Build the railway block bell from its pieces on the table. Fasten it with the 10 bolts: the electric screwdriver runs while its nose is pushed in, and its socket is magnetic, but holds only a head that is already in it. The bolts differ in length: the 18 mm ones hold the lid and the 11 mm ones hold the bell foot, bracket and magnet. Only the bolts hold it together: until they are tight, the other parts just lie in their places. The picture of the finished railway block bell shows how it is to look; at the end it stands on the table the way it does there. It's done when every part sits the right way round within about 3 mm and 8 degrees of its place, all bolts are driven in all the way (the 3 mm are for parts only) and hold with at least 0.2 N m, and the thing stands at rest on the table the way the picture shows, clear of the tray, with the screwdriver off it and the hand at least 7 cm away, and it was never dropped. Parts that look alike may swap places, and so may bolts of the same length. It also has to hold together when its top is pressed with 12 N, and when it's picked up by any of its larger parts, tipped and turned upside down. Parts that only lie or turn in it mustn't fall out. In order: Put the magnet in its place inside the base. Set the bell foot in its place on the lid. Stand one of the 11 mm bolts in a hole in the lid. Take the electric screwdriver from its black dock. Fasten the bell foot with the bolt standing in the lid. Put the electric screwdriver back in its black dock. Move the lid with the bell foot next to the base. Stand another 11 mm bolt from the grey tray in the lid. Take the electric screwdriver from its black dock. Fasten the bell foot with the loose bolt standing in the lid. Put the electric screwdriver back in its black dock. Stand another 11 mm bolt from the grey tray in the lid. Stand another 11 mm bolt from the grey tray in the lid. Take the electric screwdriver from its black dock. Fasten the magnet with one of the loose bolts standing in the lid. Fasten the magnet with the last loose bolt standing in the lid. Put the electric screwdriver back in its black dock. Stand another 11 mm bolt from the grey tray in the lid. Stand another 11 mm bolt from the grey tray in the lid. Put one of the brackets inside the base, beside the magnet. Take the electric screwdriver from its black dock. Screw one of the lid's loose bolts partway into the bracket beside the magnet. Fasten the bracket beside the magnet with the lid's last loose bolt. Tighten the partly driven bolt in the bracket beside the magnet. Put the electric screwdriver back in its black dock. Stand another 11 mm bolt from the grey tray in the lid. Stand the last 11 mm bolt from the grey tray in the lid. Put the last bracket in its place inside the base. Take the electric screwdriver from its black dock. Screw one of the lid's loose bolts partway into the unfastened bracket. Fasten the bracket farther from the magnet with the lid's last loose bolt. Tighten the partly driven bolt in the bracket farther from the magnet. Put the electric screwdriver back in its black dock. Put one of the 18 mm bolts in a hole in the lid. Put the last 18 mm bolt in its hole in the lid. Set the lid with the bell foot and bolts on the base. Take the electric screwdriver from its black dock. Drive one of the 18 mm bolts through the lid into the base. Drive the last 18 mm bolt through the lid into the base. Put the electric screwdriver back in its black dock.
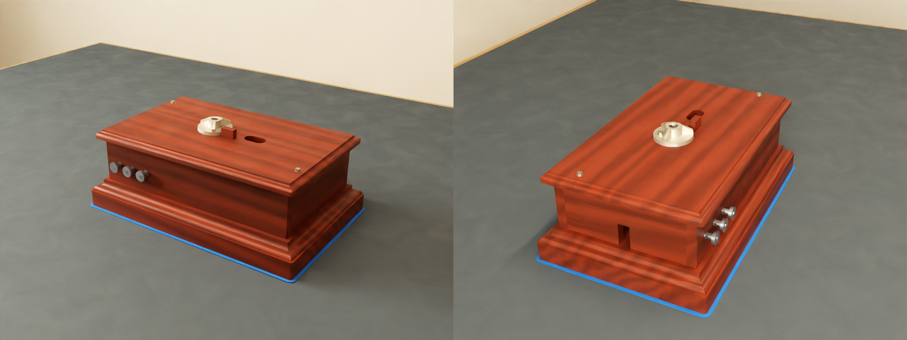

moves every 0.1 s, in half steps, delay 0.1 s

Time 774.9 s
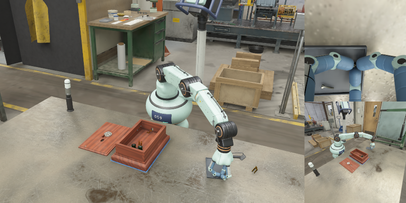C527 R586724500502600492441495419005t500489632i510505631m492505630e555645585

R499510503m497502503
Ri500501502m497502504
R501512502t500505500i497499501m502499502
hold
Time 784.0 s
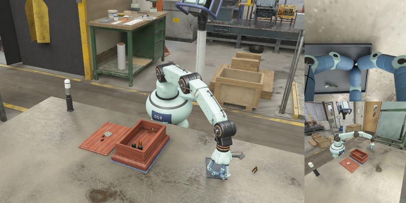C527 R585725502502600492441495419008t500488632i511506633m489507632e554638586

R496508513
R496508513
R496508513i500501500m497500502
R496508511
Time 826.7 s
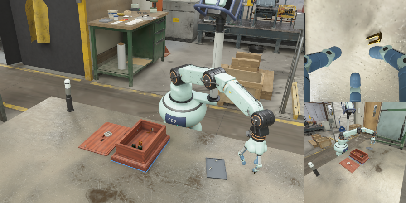C527 R621709504499600501592501461050t500467647i528516646m472516646e584631580

hold
hold
hold
hold
hold
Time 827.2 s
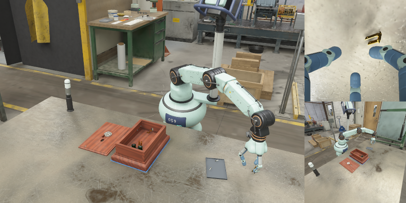C527 R621709503500600501592501461050t500467647i528516646m472516646e584631580

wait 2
R500504500
R500518500
R500530500500498500500
R500522500
hold
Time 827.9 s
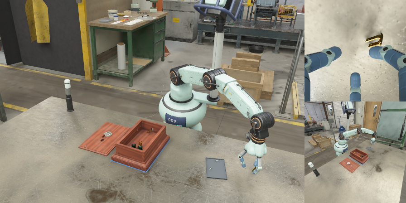C527 R622713503500600501593501462050t500467647i528516646m472516646e584632580

R500500500
hold
hold
R500502500
R498508501
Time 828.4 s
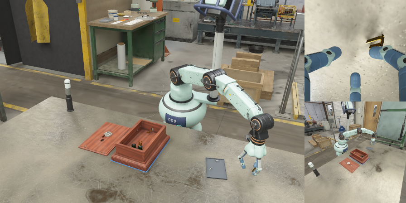C527 R622714503500600501593501462050t500467647i528516646m472516646e584632580

R498516501
R504516503
R507514505
R511506508
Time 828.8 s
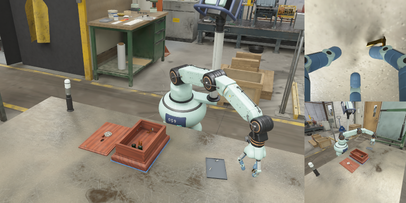C527 R622717504500600501593501462050t500467647i528516646m472516646e585633580

R514498511
R517494512
R517496512
R514498511
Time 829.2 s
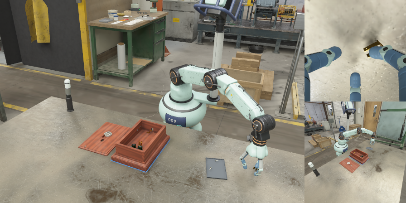C527 R625716507500600500593501462049t500467647i528516646m472516646e586632581

R513498512
R513500512
R513504512
R514506511
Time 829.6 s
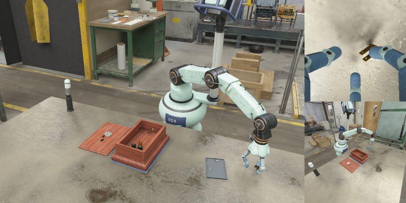C527 R628717509500600500593501462050t500467647i528516646m472516646e587630582

R513508509
R512510510
R511512508
R510514506
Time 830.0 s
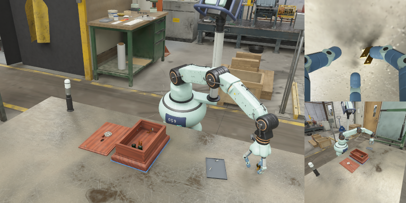C527 R631719511500600500592501462050t500467647i529517646m472516646e589630582

R510514506
R512508510
R513502512
R510492506
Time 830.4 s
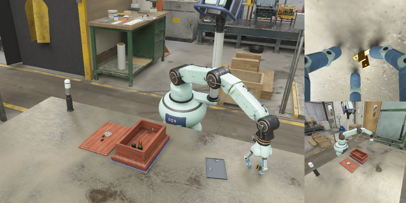C527 R634720513500600500593501462050t500467647i529517646m472516646e590630583

R504486503
R501482502
R500482500
R500490500
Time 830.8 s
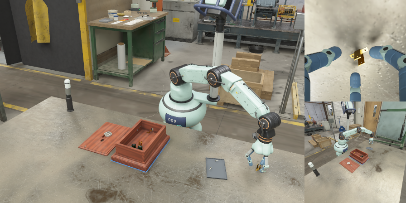C527 R634717513500600500593500462050t500467647i529517646m472516646e590628584

hold
hold
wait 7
R500496500500498500500i499500500
R502488499500494500500
